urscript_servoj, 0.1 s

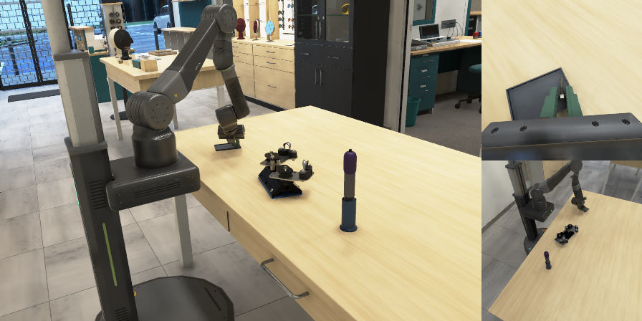R joints -20 60 100 127 28 -156, 491 294 24, 40 56 -73, 81 -59 0, 13. Torso joints 480. Base. Camera -254 -1373 619, 39 85 -35, 90 -44 -7
servoj([-0.3573, 1.0424, 1.7410, 2.2138, 0.4927, -2.7235])
rq_move(224)
set_torso([0.480])
set_base([0.000, 0.000, 0.0000])

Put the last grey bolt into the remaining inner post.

servoj([-0.3668, 0.9931, 1.7421, 2.1351, 0.4561, -2.6253])
rq_move(254)
